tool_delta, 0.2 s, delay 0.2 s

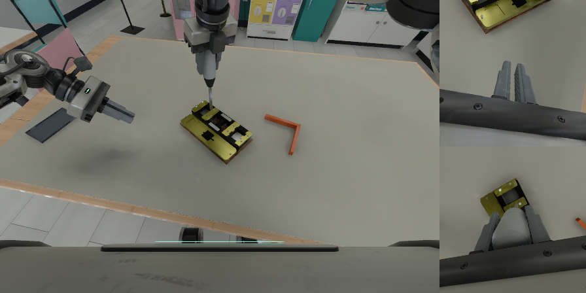R -34 252 433, -13 97 22, 87 1 49, 37. L -270 347 330, 71 71 0, 0 -1 -100, 8. Base. Head 0 57. Camera 464, 0 84 55, 100 0 0

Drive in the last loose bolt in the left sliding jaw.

R497510509500500500485 L500500500500500500501 B500500500
